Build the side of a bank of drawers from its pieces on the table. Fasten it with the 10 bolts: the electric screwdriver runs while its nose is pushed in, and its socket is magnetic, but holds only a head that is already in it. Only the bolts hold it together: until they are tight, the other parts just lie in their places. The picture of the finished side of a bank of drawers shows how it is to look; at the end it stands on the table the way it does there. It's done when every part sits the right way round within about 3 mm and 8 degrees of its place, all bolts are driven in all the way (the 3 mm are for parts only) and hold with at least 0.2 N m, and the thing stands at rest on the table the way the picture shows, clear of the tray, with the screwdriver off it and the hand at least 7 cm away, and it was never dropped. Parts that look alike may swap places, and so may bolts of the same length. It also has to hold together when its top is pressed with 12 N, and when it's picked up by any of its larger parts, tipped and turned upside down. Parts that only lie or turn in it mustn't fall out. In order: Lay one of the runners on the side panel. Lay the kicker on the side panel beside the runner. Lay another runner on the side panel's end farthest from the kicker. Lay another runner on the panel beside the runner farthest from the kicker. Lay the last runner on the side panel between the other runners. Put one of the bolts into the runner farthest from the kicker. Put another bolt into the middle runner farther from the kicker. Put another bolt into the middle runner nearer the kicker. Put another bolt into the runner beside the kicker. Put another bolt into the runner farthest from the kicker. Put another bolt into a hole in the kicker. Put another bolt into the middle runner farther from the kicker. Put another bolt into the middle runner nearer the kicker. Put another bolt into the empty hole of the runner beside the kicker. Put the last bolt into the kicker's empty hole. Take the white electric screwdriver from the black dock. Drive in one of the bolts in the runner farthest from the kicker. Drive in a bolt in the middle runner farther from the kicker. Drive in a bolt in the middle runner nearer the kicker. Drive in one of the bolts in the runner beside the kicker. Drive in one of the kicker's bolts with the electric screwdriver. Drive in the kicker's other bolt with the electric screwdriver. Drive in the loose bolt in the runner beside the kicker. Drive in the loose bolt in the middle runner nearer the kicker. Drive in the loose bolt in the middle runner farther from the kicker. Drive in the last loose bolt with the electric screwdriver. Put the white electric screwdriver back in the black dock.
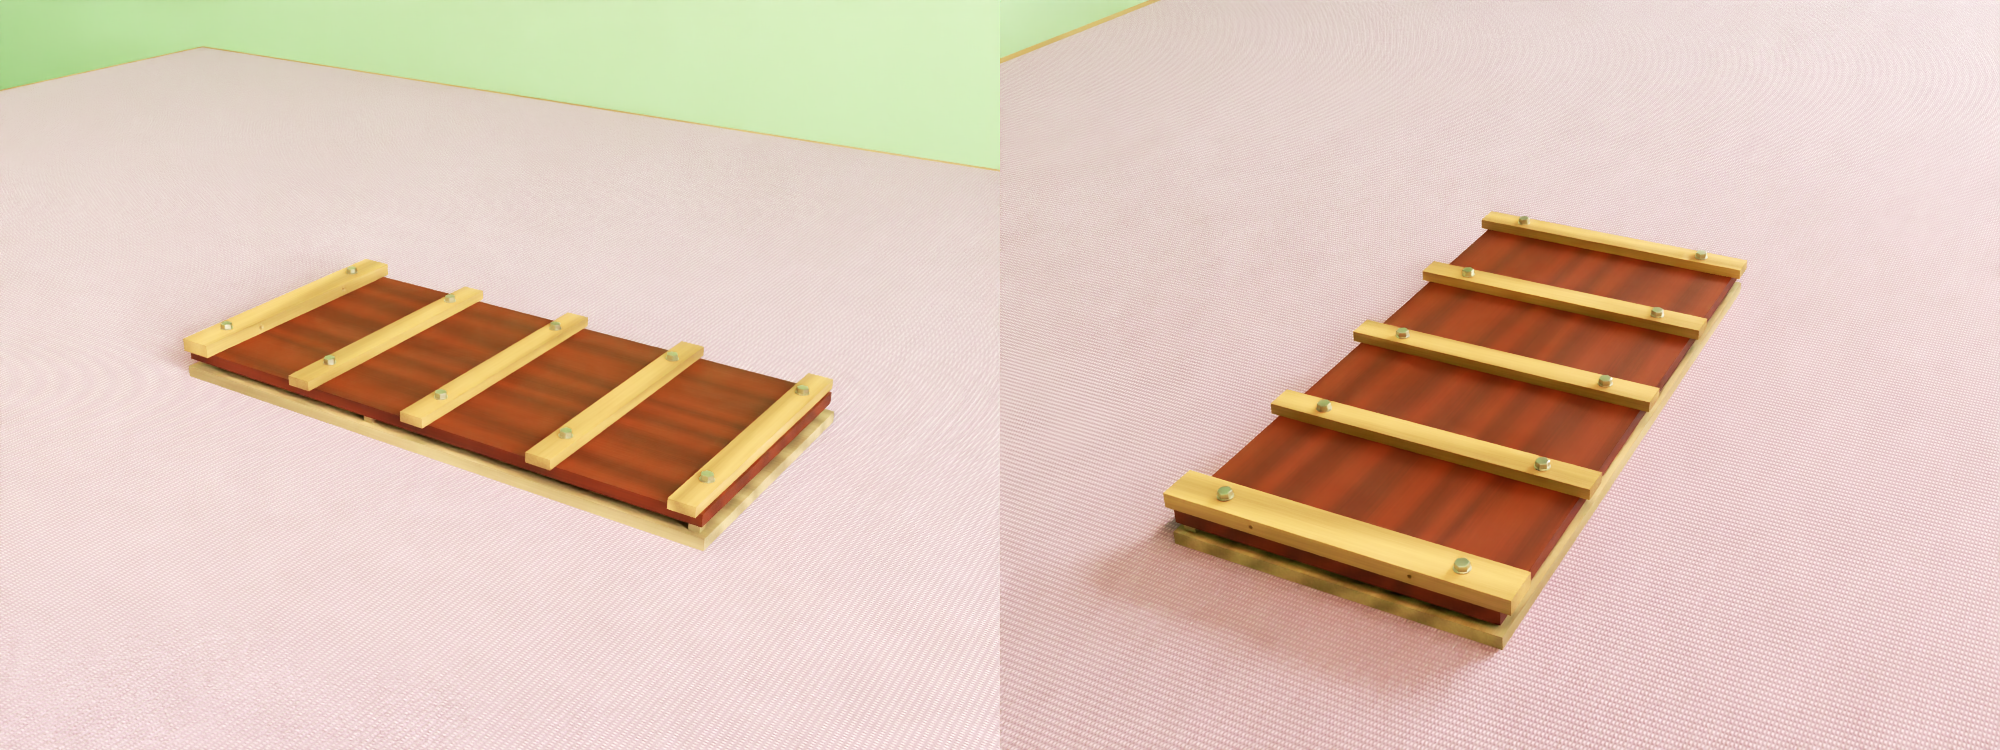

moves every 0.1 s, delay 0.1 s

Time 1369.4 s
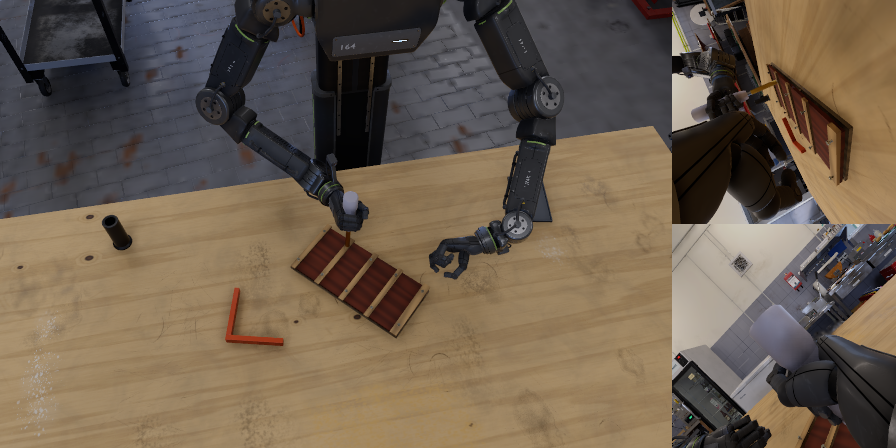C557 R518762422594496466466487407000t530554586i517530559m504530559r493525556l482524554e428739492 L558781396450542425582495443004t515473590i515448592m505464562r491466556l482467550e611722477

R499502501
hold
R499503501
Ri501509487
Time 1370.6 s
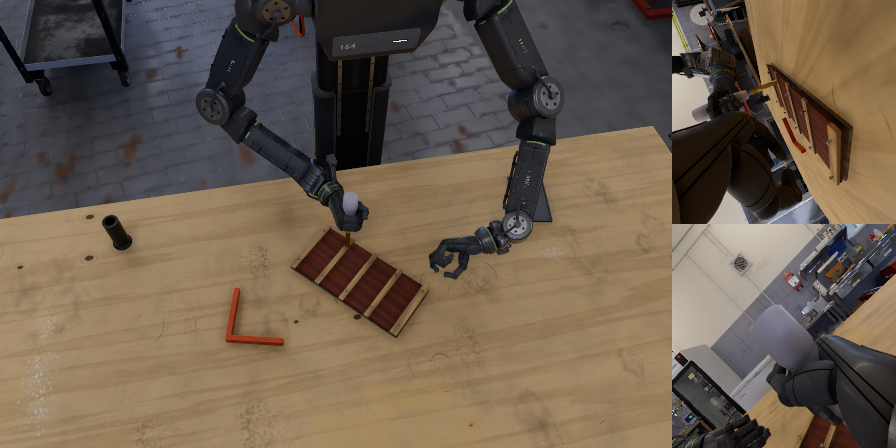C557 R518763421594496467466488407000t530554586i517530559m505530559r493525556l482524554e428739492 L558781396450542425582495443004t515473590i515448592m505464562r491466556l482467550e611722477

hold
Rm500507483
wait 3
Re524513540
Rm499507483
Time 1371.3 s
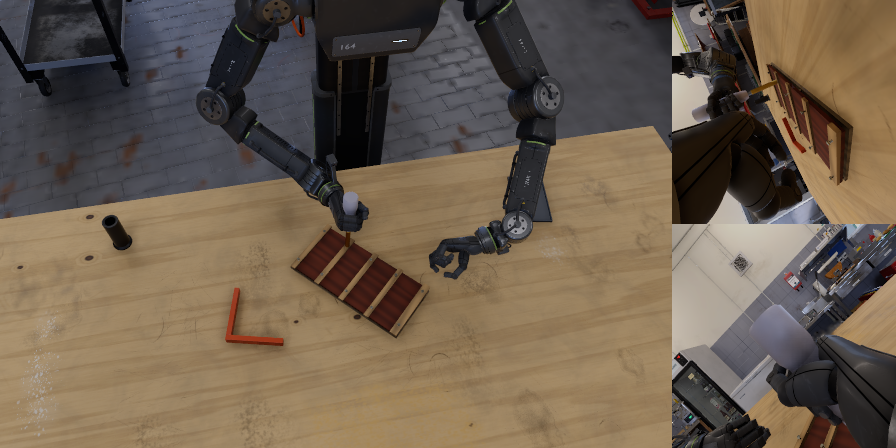C557 R518762421594496467466487407000t530554586i517530559m505530559r493525556l482524554e428739492 L558781396450542425582495443004t515473590i515448592m505464562r491466556l482467550e611722477

R498504502
hold
hold
R498501501
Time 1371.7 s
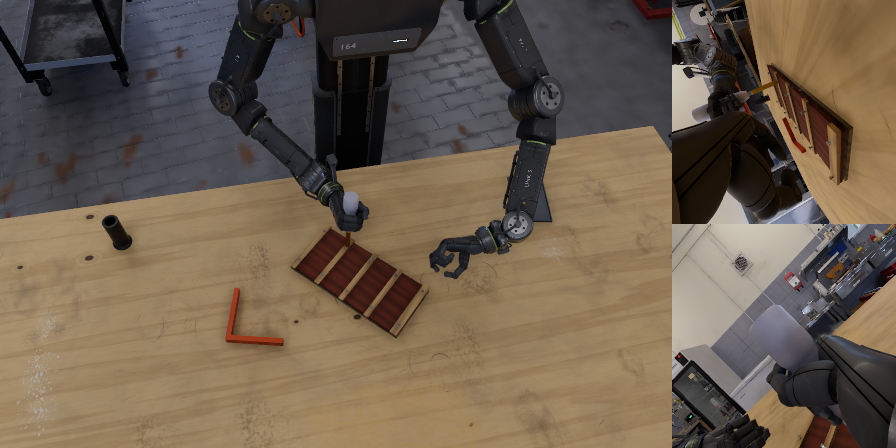C557 R518763422594497467466487407000t530554586i517530559m504530559r493525556l482524554e434742502 L558781396450542425582495443004t515473590i515448592m505464562r491466556l482467550e611722477

R499499502499500500500
R501499504498500501500l500509485
R505500507496500504500t498508495
R509501511493500508500m500507483
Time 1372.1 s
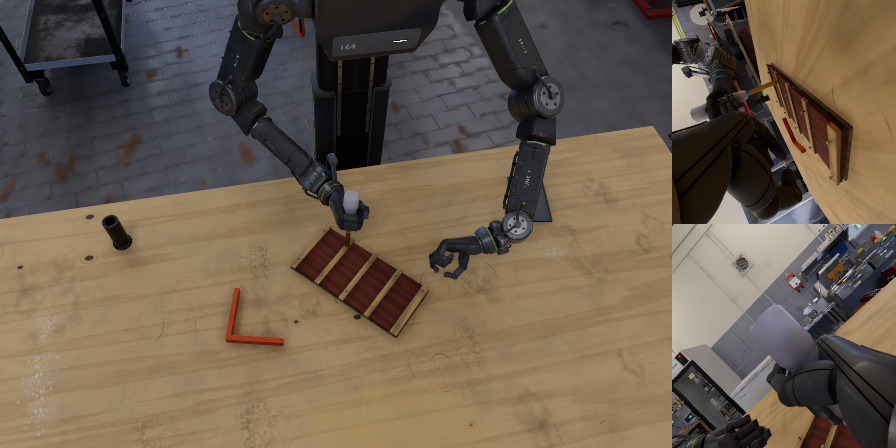C557 R519762422594497466466486407000t530554586i517530559m504530559r493525556l483524554e434743503 L558781396450542425582495443004t515473590i515448592m505464562r491466556l482467550e611722477

R513503514490500511500
R516506516488500514500l499509485
R518508517487500515500
R518509517487500516500
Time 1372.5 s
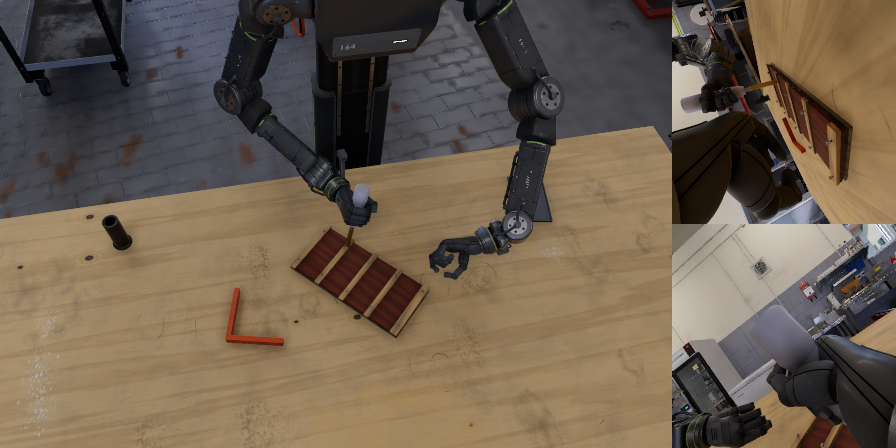C557 R524764426594506466469470410000t530554586i516530559m504530559r493525556l482524554e437743505 L558781396450542425582495443004t515473590i515448592m505464562r491466556l482467550e611722477

R516507515488500514500
R513504513491500511500r498511487
R510499509494500507500m501508483
R507493505
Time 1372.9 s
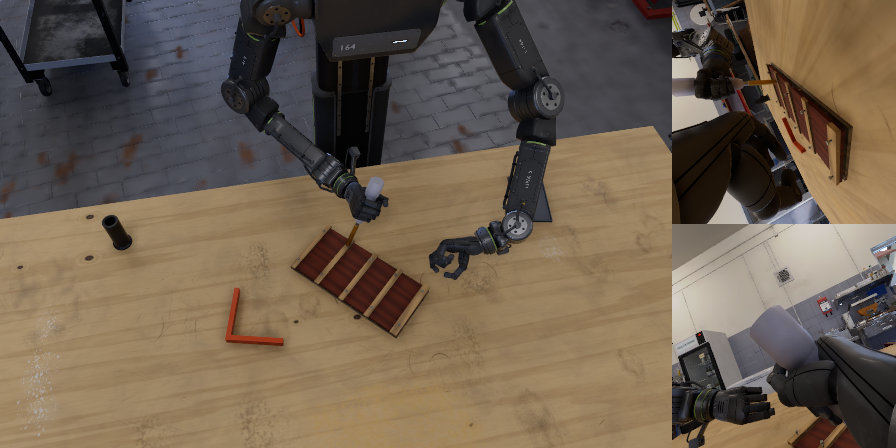C557 R529766431592516464475454415000t530554586i516530559m504530559r492525556l482524554e441745508 L558781396450542425582495443004t515473590i515448592m505464562r491466556l482467550e611722477

R506487499501499499500
R505483491505499495500
R503482482508500491500
R501482472511500487500r499511487
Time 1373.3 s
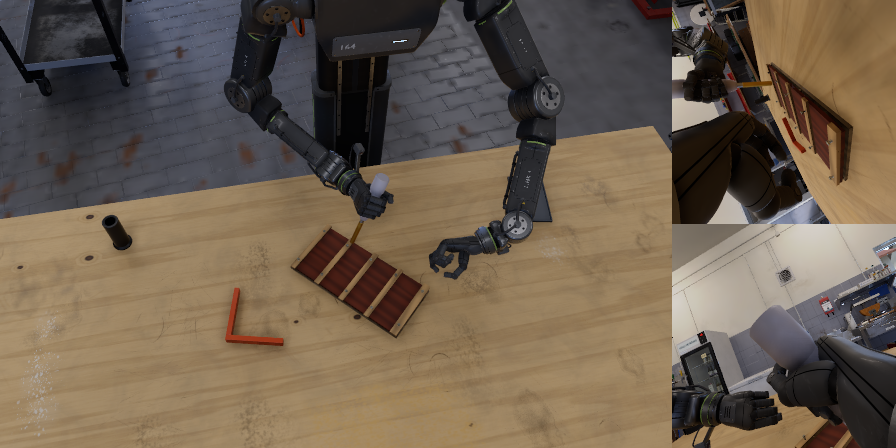C557 R532762430593515466475456414000t530554586i516530559m505530559r492525556l482524554e442745509 L558781396450542425582495443004t515473590i515448592m505464562r491466556l482467550e611722477

R501483467513500485500
R501484465514500485500i502508486
R501487468513500486500
R500493473511500489500m500507483
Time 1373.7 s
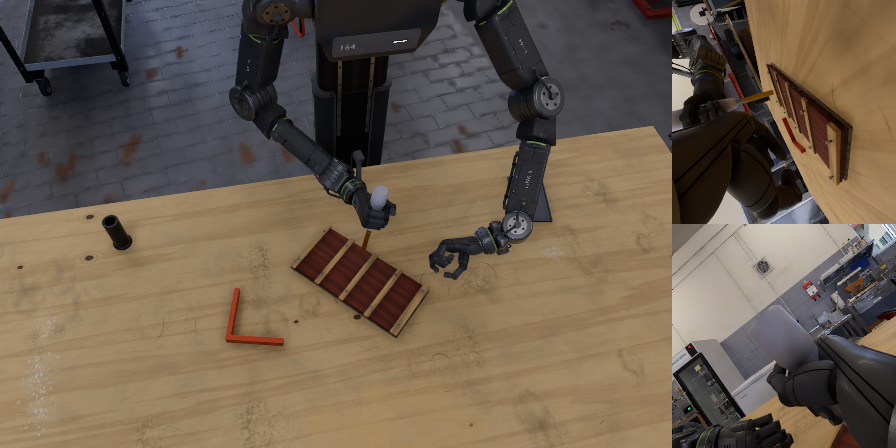C557 R533756418594502467469475408000t530554586i517530559m505530559r492525556l482524554e446747503 L558781396450542425582495443004t515473590i515448592m505464562r491466556l482467550e611722477

R500499480508501492500
R499504488505501495500
R499506495
R499506498
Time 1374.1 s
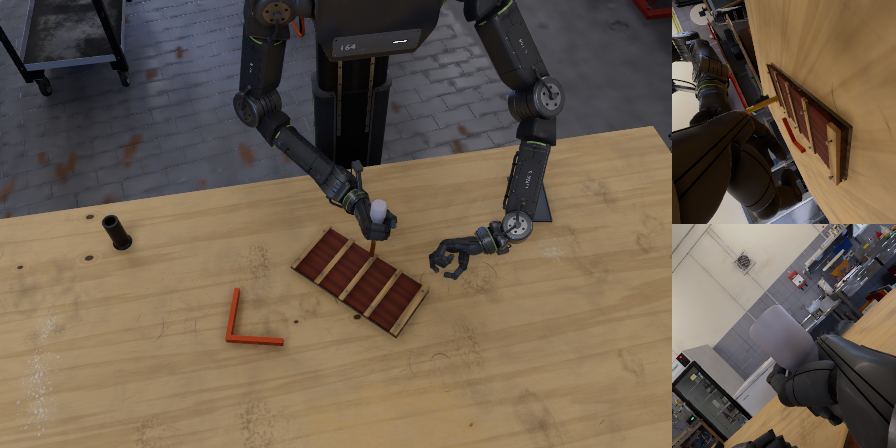C557 R533756411594496467466487407000t530554586i517530559m505529559r492525556l482524554e449748498 L558781396450542425582495443004t515473590i515448592m505464562r491466556l482467550e611722477

R500504500
hold
R500500501501500500500m499508485
hold
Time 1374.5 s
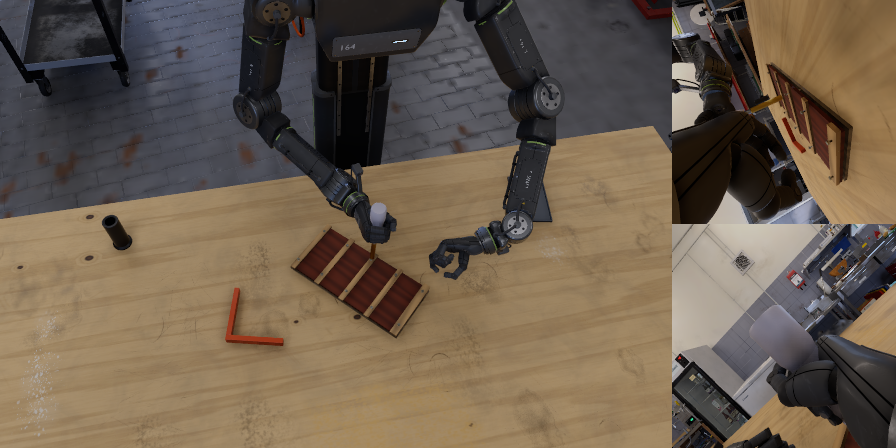C557 R533757411594495466466487407000t530554586i517530559m505529559r492525556l482524554e449748497 L558781396450542425582495443004t515473590i515448592m505464562r491466556l482467550e611722477

Rr499511487
R499499501500500501500m500509485
hold
hold
Ri501509487
hold
hold
Rm500509486
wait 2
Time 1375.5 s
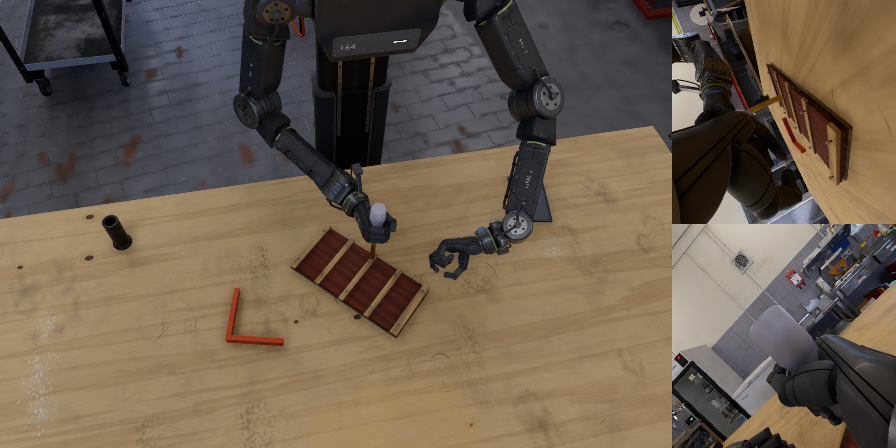C557 R533757410594496466466488407000t530554586i517530559m505529559r492526556l482524554e449748497 L558781396450542425582495443004t515473590i515448592m505464562r491466556l482467550e611722477

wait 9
Rm500509486
hold
hold
hold
hold
Rr499511486
hold
hold
hold
hold
hold
hold
Rm500509487
hold
Rt499508494
hold
hold
Rt499508495
hold
hold
Rm499509486
hold
hold
Ri502508486
hold
hold
Rm500509486
hold
hold
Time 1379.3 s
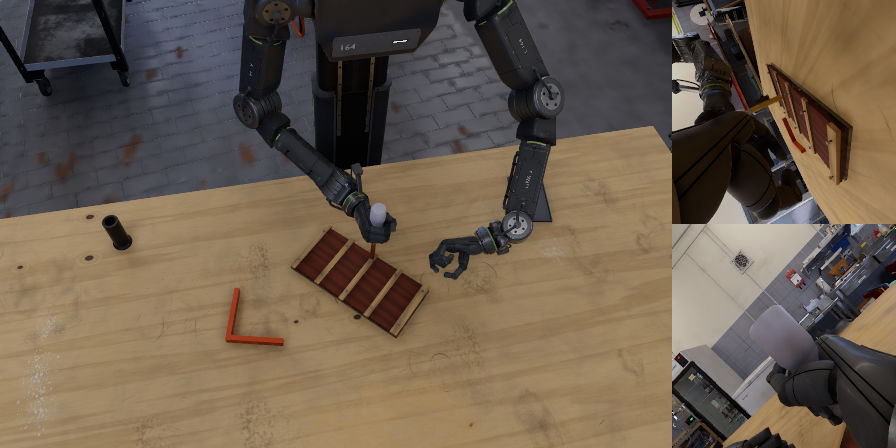C557 R533757410594496466466488407000t530554586i517530559m505530560r493525556l482524554e449748497 L558781396450542425582495443004t515473590i515448592m505464562r491466556l482467550e611722477

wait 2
Rt498508495
Ri501509487
Rl499509485
Rm501508485
hold
R499500501
R499502501m500507484
R498503501
R498503502
R498503502
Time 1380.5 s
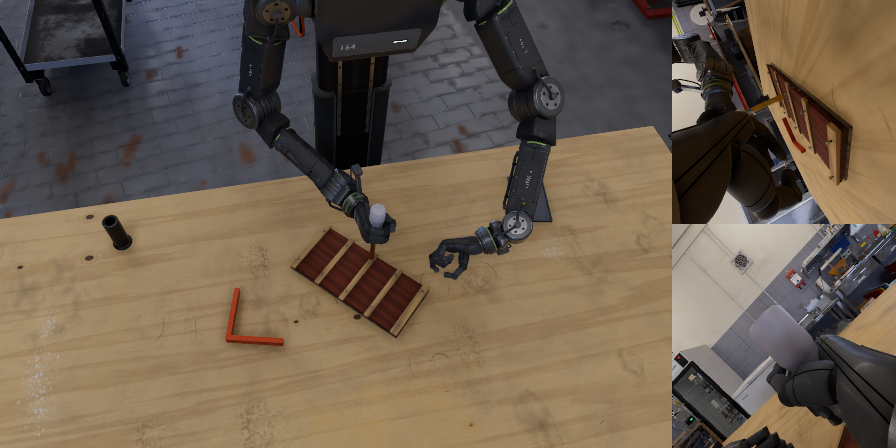C557 R533758410594496466466488407000t530554586i517530559m505530560r493525556l482524554e449747497 L558781396450542425582495443004t515473590i515448592m505464562r491466556l482467550e611722477

hold
hold
hold
hold
Rm500507483
hold
hold
hold
hold
hold
Rr498511487
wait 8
Rl500509485
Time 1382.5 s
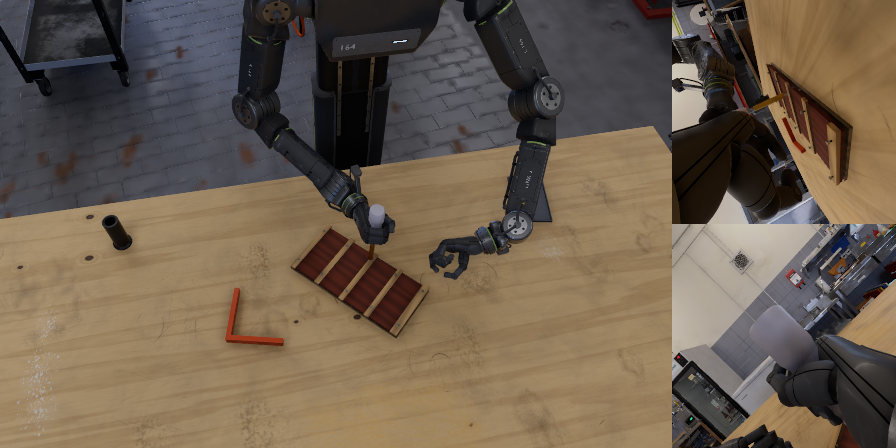C557 R532759411594496466466488407000t530554586i517530559m505530560r492525556l482524554e448747496 L558781396450542425582495443004t515473590i515448592m505464562r491466556l482467550e611722477

Rr499511487
hold
hold
Rm500507482
hold
hold
hold
hold
Rm500509484r499511487
hold
hold
hold
Rm500509485
hold
Rl499509485
hold
hold
hold
Rm500509486
hold
hold
Rt498509495
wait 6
Rt498509493m499509486 B500499501
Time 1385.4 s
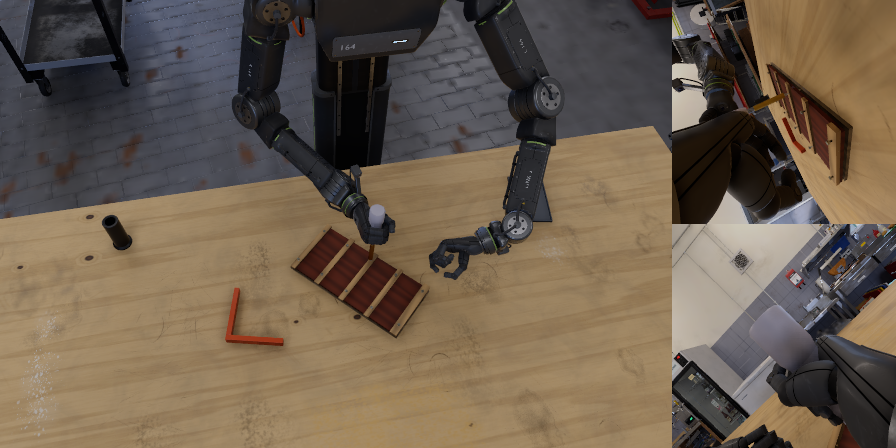C557 R532759411594496466466488407000t530554587i517530559m505529559r492525556l482524554e448747496 L558781396450542425582495443004t515473590i515448592m505464562r491466556l482467550e611722477

B500498502
hold
Rm500509487
hold
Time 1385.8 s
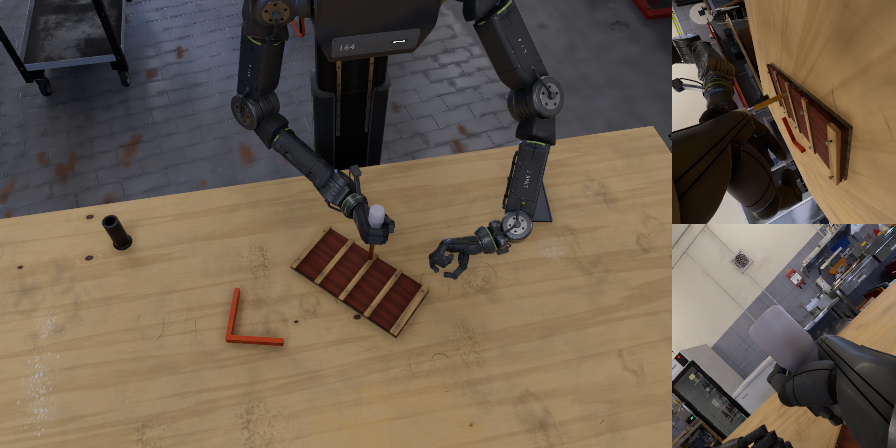C557 R532759411594496467466488407000t530555586i517530559m504529559r492525556l482524554e448747496 L558781396450542424582495443004t515473590i515448592m505464562r491466556l482467550e610722477

hold
hold
hold
hold
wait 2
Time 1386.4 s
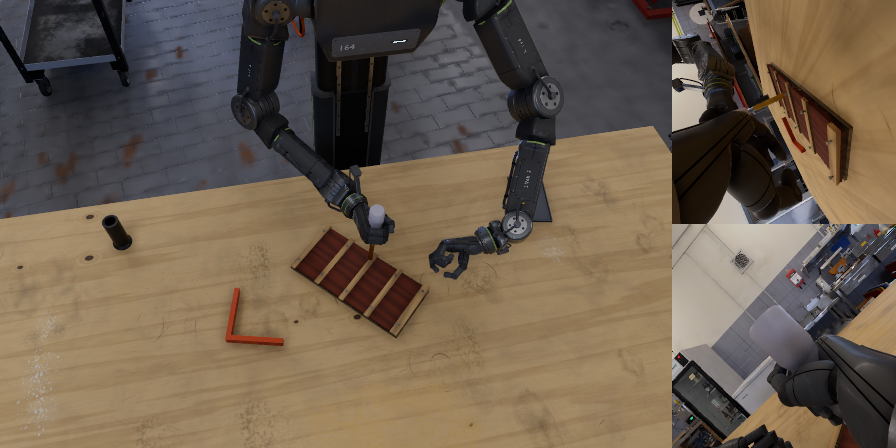C557 R532759411594496467466488407000t530555586i517530559m505529559r492525556l482524554e448747496 L558781396450542424582495443004t515473590i515448592m505464562r491466556l482467550e610722477

hold
hold
hold
hold
Rl500509485
Rt499508495
hold
hold
hold
hold
hold
hold
hold
hold
Ri502508486m501509487
hold
hold
hold
hold
Rm500509488
Ri501508486
hold
Rm499509487
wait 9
Rl499509486
hold
Rm500509487
hold
hold
hold
Rt498508494
hold
Rl500508485
Rt498508495
hold
hold
hold
hold
hold
hold
R499501501
R499502501
R500502501
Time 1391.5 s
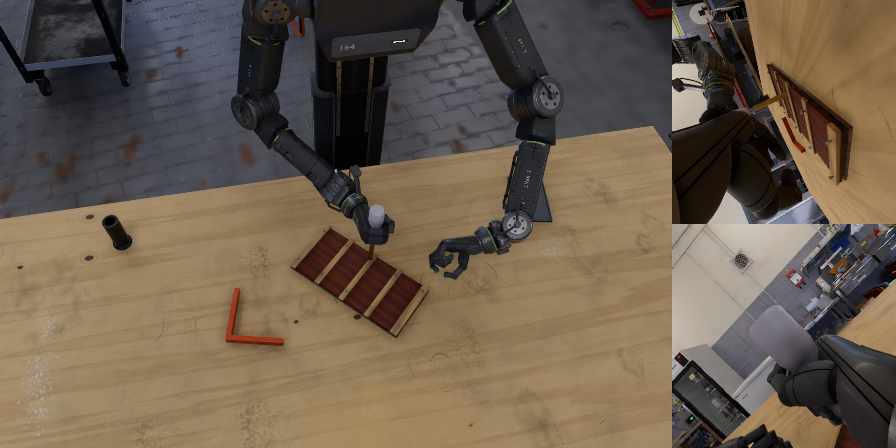C557 R532759411594496467466488407000t530555586i517530559m505529559r492526556l482525554e448747496 L558781396450542424582495443004t515473590i515448592m505464562r491466556l482467550e610722477

R500502501i501509487
R499503501
R499503501
hold
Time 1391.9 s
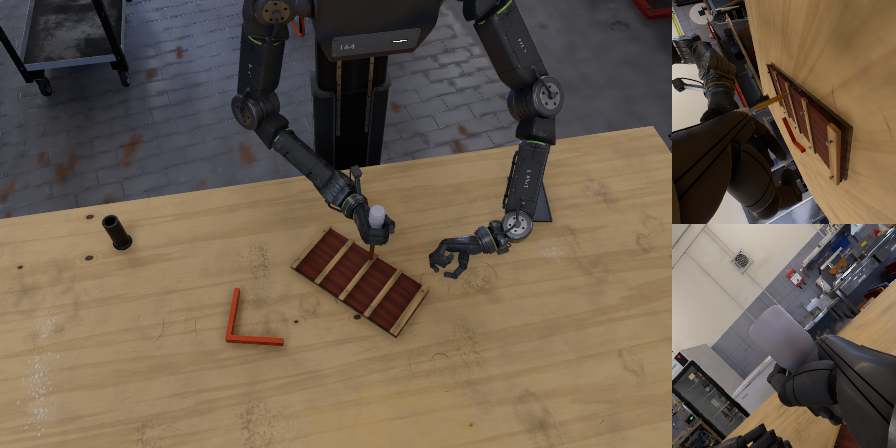C557 R532760411594496467466488407000t530555586i516530559m505529559r492526556l482525554e448747496 L558781396450542424582495443004t515473590i515448592m505464562r491466556l482467550e610722477

R499503501
Rm500509486
hold
R500502500
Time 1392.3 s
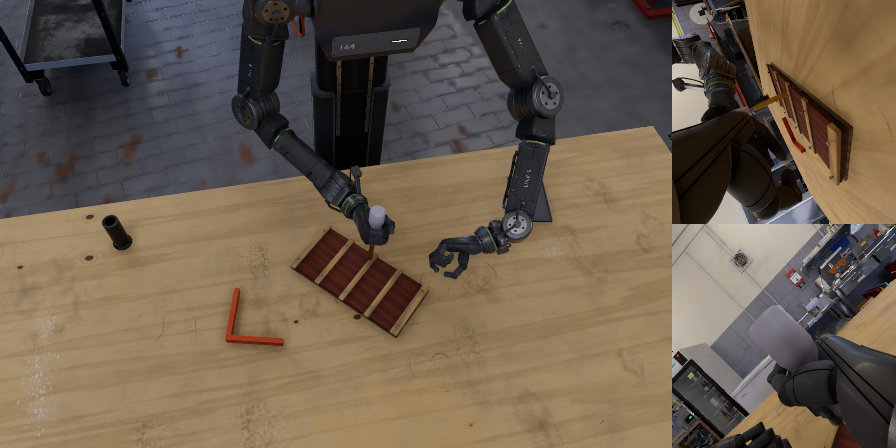C557 R532760411594496467466488407000t530555586i516530559m505529559r493526556l482525554e448747496 L558781396450542424582495443004t515473590i515448592m505464562r491466556l482467550e610722477

Rr499511487
hold
R499503500
hold
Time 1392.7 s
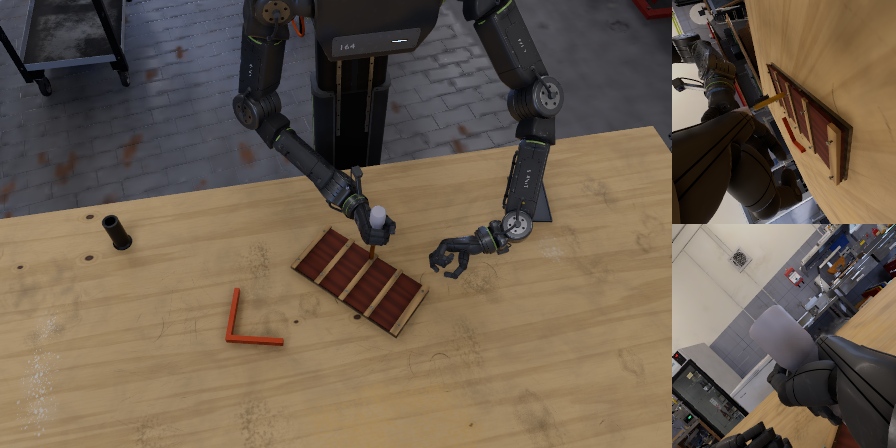C557 R533760411594496466466489406000t530555586i516530559m505529559r493526556l482525554e449748496 L558781396450542424582495443004t515473590i515448592m505464562r491466556l482467550e610722477

Rl500509484
Rt499508495
hold
R499502501
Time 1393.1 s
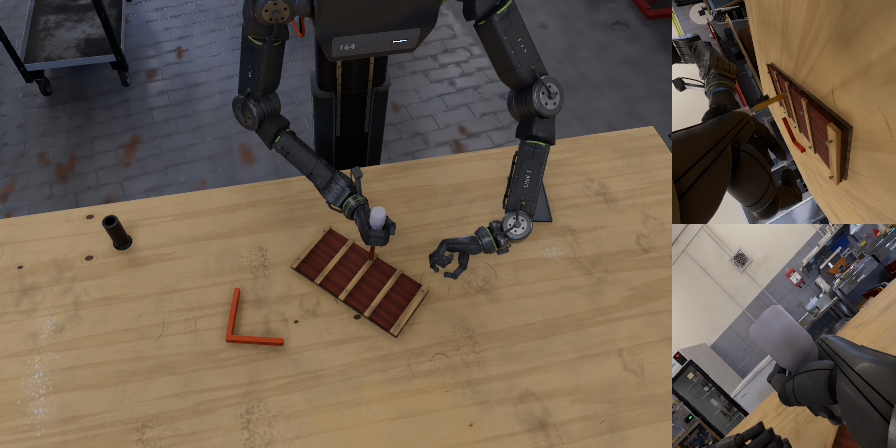C557 R533761411594496467466488407000t530555586i516530559m505529559r493526556l482525554e448747495 L558781396450542424582495443004t515473590i515448592m505464562r491466556l482467550e610722477

hold
R499503501i502508486
hold
hold
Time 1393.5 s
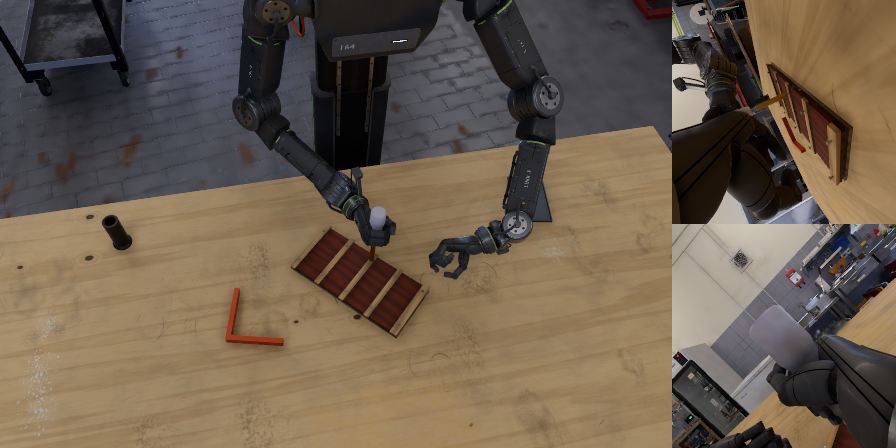C557 R533761410594496467466488407000t530555586i517530559m505529559r493526556l482525554e448747495 L558781396450542424582495443004t515473590i515448592m505464562r491466556l482467550e610723477

hold
R499502501
R499503501
hold
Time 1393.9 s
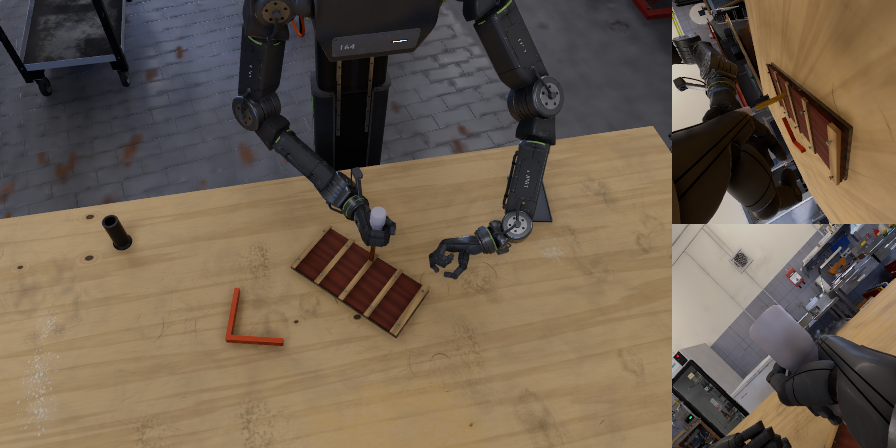C557 R533761410594496467466488407000t530555586i517530559m505529559r493526556l482525554e448747495 L558781396450542424582495443004t515473590i515448592m505464562r491466556l482467550e610722477

hold
hold
hold
R498503502
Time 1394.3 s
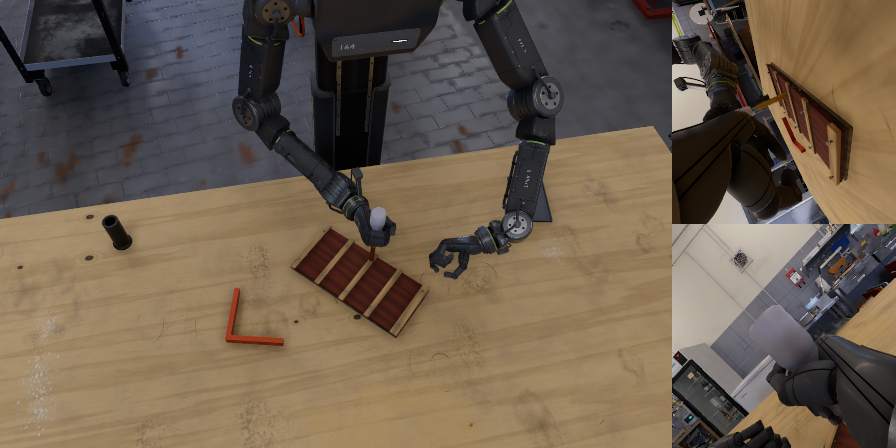C557 R533761410594496467466488407000t530555586i517530559m505529559r493526556l482525554e448747495 L558781396450542424582495443004t515473590i515448592m505464562r491466556l482467550e610722477

hold
Rl499508485
Ri501508487
R499503501
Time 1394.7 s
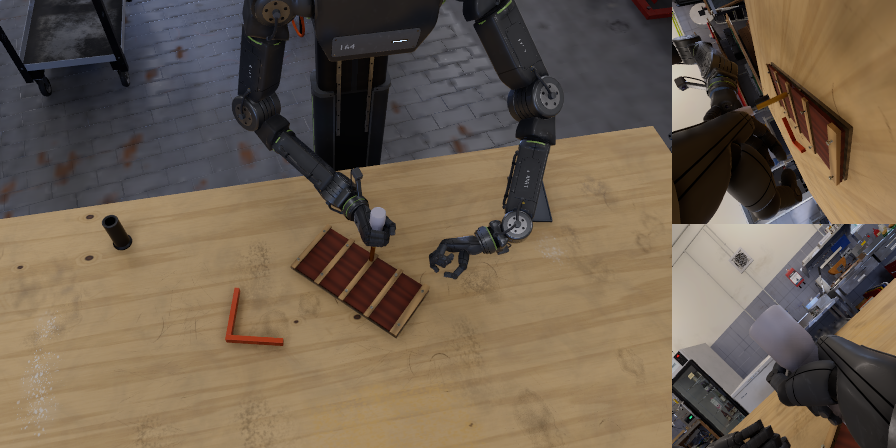C557 R533762411594496467466488407000t530555586i517530559m505529559r493526556l482525554e448747495 L558781396450542424582495443004t515473590i515448592m505464562r491466556l482467550e610722477

hold
hold
Rm499509487
Rr498511486
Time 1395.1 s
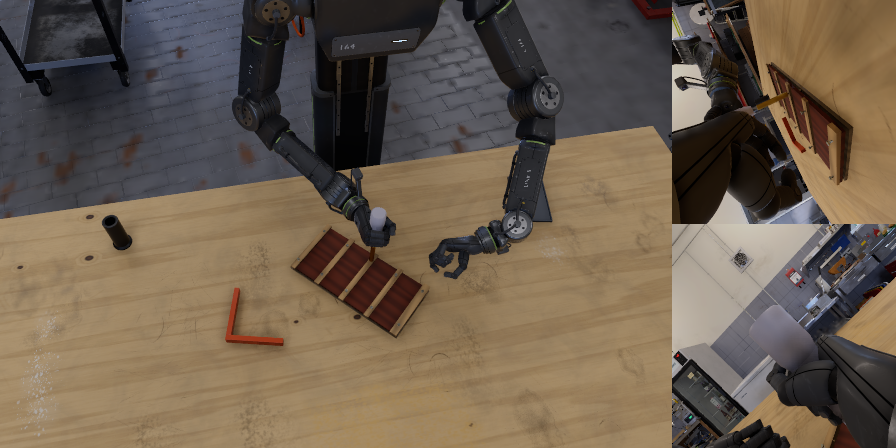C557 R533762411594496467466488407000t530555586i517530559m505529559r493526556l482524554e448747495 L558781396450542424582495443004t515473590i515448592m505464562r491466556l482467550e610722477

R498503501
hold
hold
Rt498508494m500509487
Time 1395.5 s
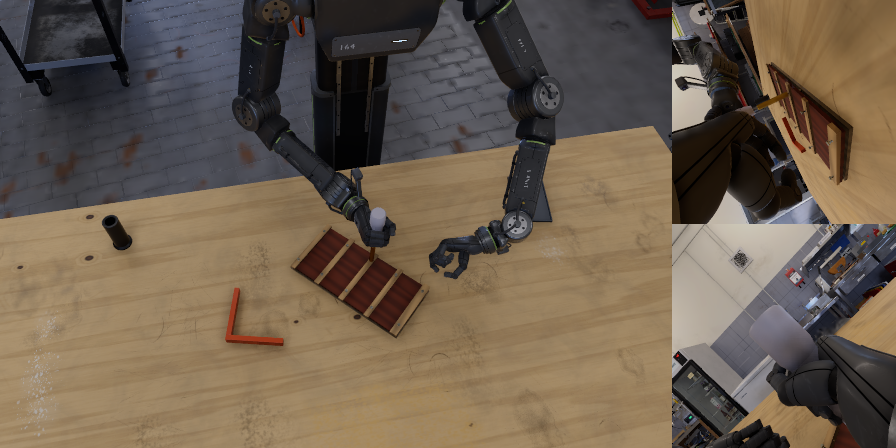C557 R533762411594496467466488407000t530555586i517530559m504529559r492525556l482524554e448747495 L558781396450542424582495443004t515473590i515448592m505464562r491466556l482467550e610722477

R499503501l500509484
hold
Rt498508495
R498503502
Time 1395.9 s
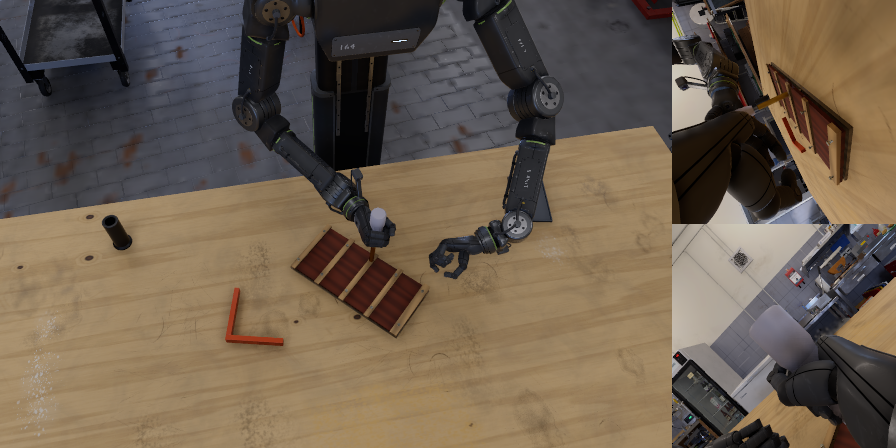C557 R533762410594496467466488407000t530555585i517530559m505529559r492525556l482524554e448747494 L558781396450542424582495443004t515473590i515448592m505464562r491466556l482467550e610722477

hold
hold
R499503501
hold
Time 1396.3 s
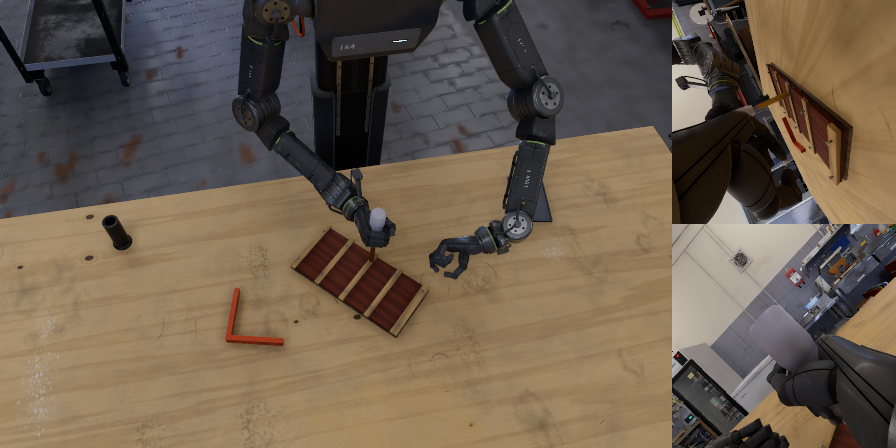C557 R533762411594496467466488407000t530555586i517530559m505529559r492525556l482525554e448747494 L558781396450542424582495443004t515473590i515448592m505464562r491466556l482467550e610722477

Rr499511487
hold
Ri501509487
hold
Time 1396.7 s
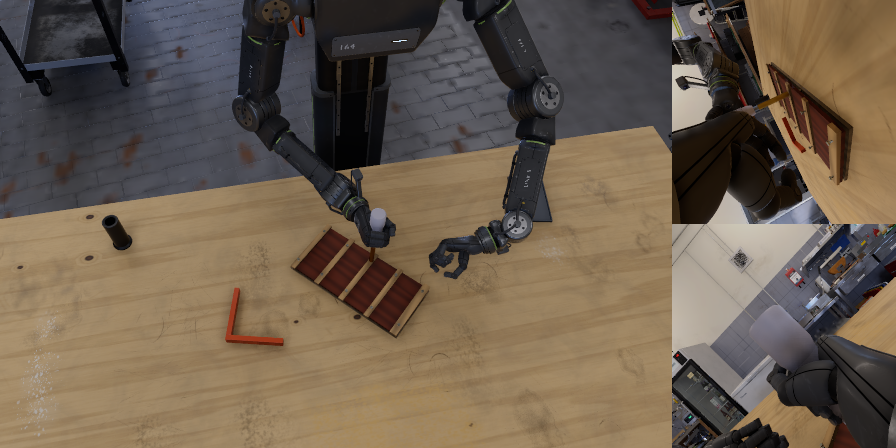C557 R533762411594496467466488407000t530555586i517530559m505529559r493525556l482525554e448747494 L558781396450542424582495443004t515473590i515448592m505464562r491466556l482467550e610722477

hold
hold
Re506502506
hold
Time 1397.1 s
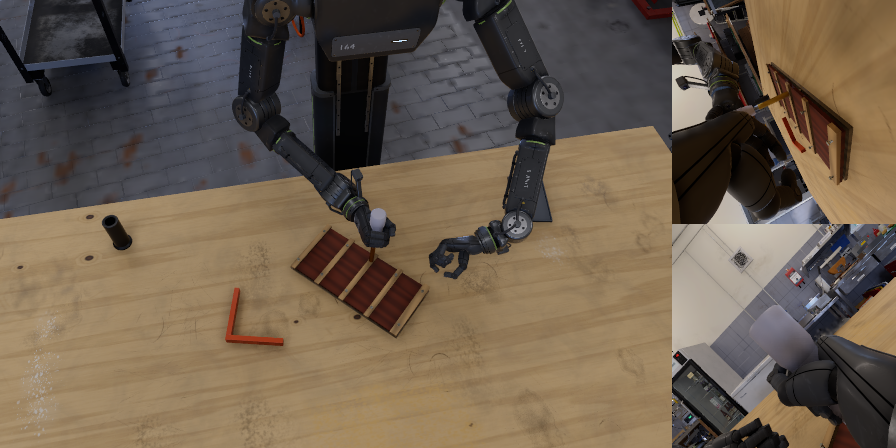C557 R533762411594496467467488407000t530555586i516530559m505529559r493525556l482524553e448747494 L558781396450542424582495443004t515473590i515448592m505464562r491466556l482467550e610722477

hold
hold
R498503501l499509485
hold
hold
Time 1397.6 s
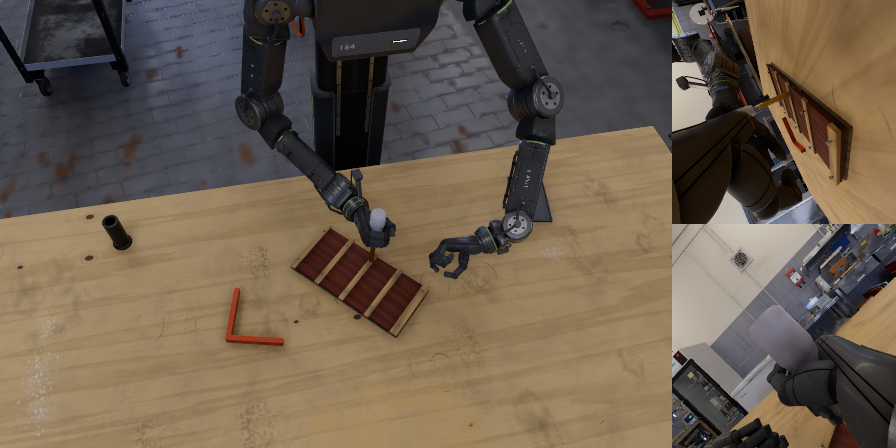C557 R533762411594496467466488407000t530555586i516530559m505529559r493525556l482524554e450748496 L558781396450542424582495443004t515473590i515448592m505464562r491466556l482467550e610723477

hold
Rl500509485
hold
R499503501
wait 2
R498503502
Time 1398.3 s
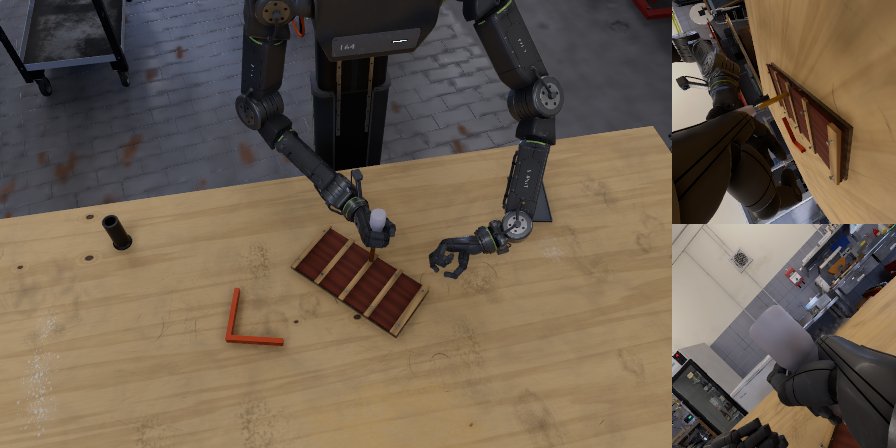C557 R533763410594496467466488407000t530555586i516530559m505529559r493525556l482524554e450748496 L558781396450542424582495443004t515473590i515448592m505464562r491466556l482467550e610723477

hold
hold
hold
hold
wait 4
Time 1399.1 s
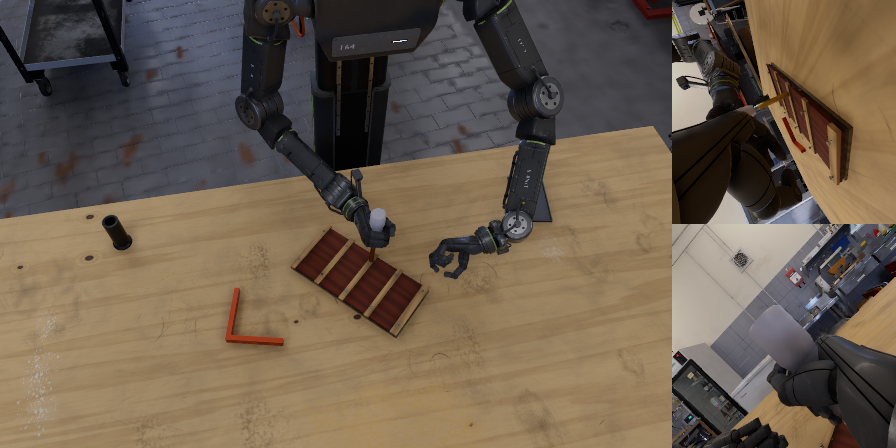C557 R533763411594496467466488407000t530555586i516530559m505529559r493525556l482525554e450748496 L558781396450542424582495443004t515473590i515448592m505464562r491466556l482467550e610723477

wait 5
R499501501
R500500502499500501500l499508485
R502500504498500502500i501508486
R506501508495500505500
R509503511492500508500
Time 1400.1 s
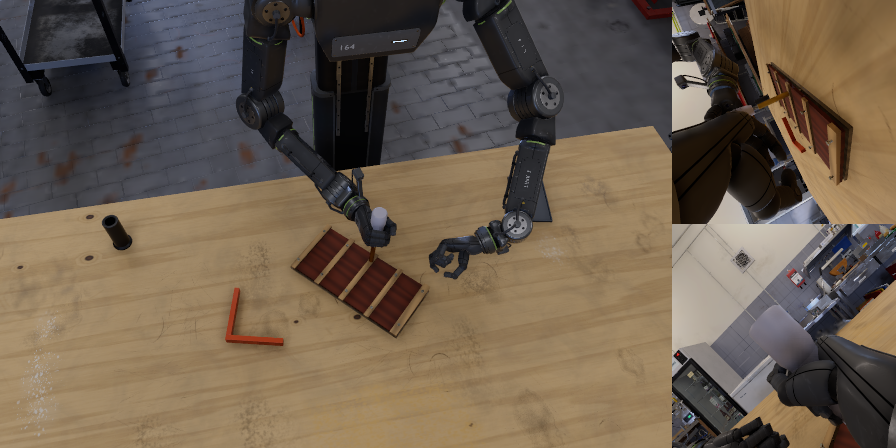C557 R534762411594497467467486407000t530555586i516530559m505529559r493525556l482524554e450748497 L558781396450542424582495443004t515473590i515448592m505464562r491466556l482467550e610723477

R514505515489500512500
R517507517488500515500
R518509518487499516500l500509485
R517510517487499515500
